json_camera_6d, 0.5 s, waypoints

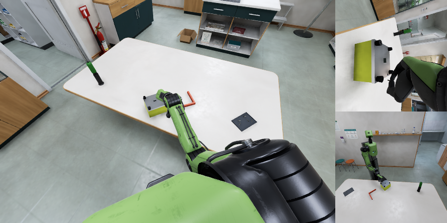R -10 -90 799, 32 -7 94, -87 -41 27, 0, tips 18 41 105, 19 54 107, 6 44 69, -10 41 61. Base. Head -22 56. Camera 1505, 0 -56 -83
{"arm": {"position": [-0.010, -0.090, 0.799], "rotation": [-0.370, 0.910, 0.190, -0.871, -0.410, 0.270], "gripper": 0.000, "thumb": [0.018, 0.041, 0.105], "index": [0.019, 0.054, 0.107], "middle": [0.006, 0.044, 0.069], "ring": [-0.010, 0.041, 0.061]}, "base": [0.000, 0.000, 0.000], "head": [-0.385, 0.977]}

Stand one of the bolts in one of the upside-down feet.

{"arm": {"position": [-0.010, -0.076, 0.809], "rotation": [-0.371, 0.909, 0.190, -0.869, -0.412, 0.273], "gripper": 0.000, "thumb": [0.018, 0.042, 0.105], "index": [0.019, 0.053, 0.107], "middle": [0.006, 0.044, 0.068], "ring": [-0.010, 0.041, 0.061]}, "base": [0.000, 0.000, 0.001], "head": [-0.385, 0.975]}
